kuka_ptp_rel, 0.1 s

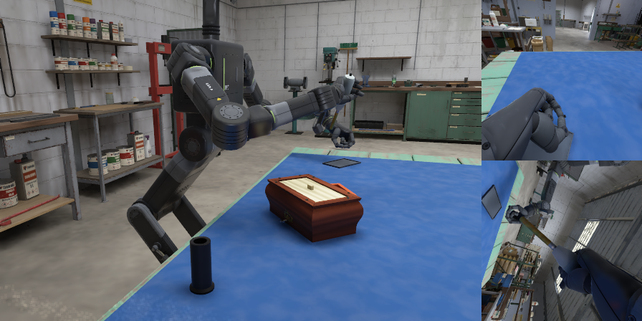R joints 53 36 -57 101 -47 21 38, 525 26 319, 79 60 -10, -56 78 29, 0, tips 18 67 115, 21 78 126, 4 42 122, -12 59 120, -29 65 109. L joints 2 49 -3 97 78 -49 16, 458 323 78, 6 -63 -77, -100 -10 0, 0, tips 18 -41 105, 19 -54 107, 6 -45 63, -10 -43 56, -22 -41 51. Torso joints 313. Base. Camera 594 -1248 401, -35 91 -24, 93 36 -1

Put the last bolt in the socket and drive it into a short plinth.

R: PTP_REL {A1 0.04, A2 -1.78, A3 -1.13, A4 -0.85, A5 -0.75, A6 -1.16, A7 -0.32}
L: PTP_REL {A1 -2.02, A2 -1.51, A3 0.89, A4 2.86, A5 -2.47, A6 1.73, A7 5.02}
L: GRIP(0.2)
